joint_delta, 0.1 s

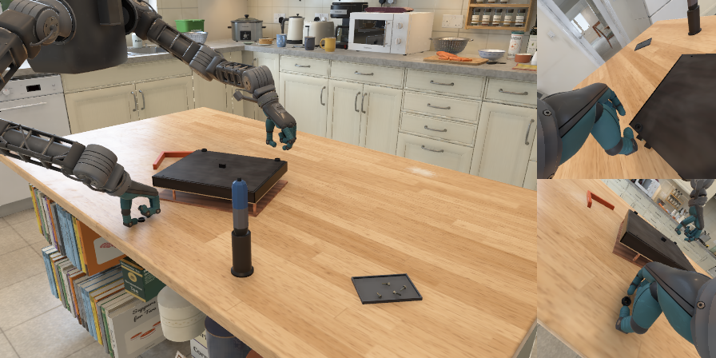R joints -15 59 -3 95 97 -61 -78, 389 -407 -3, 2 3 -100, 37 93 4, 14, tips 17 26 106, 17 68 107, 6 43 74, -10 40 66. L joints 57 2 -62 58 37 -55 18, 668 -75 103, 3 -2 -100, -85 52 -3, 16, tips 18 -25 106, 17 -68 107, 6 -43 74, -10 -40 66. Torso joints 353. Base. Camera 950 -1284 521, -24 89 -38, 97 25 -1

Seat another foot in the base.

R500500501501501500500495t500503499i500497499m500500497r500500497 Lt500499500i500501500m500500500r500500500 B500500500
